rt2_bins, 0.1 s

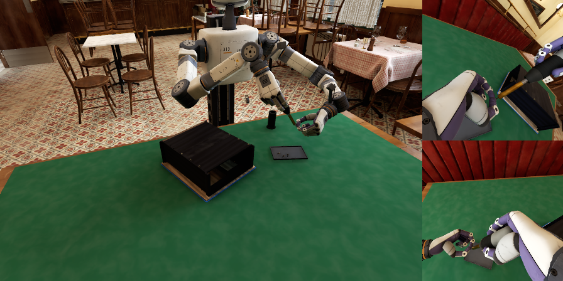R 613 7 1031, -3 59 -80, 91 -31 -26, 25, tips 15 24 124, 23 63 125, 6 65 125, -11 43 56, -22 41 51. L 608 83 907, -40 -86 -33, -92 36 17, 0, tips 17 -40 106, 19 -51 107, 6 -43 68, -10 -41 61, -22 -40 56. Base. Camera 1361 -492 1441, -80 22 -55, 29 96 -4

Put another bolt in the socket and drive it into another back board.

0 128 128 128 128 128 128 226 127 127 129 128 128 128 128 128 128 128 128 128 128 128 128 128 128 128 128 128 128 255 128 128 128 128 128 128 128 128 128 128 128 128 128 128 128 128 128 128
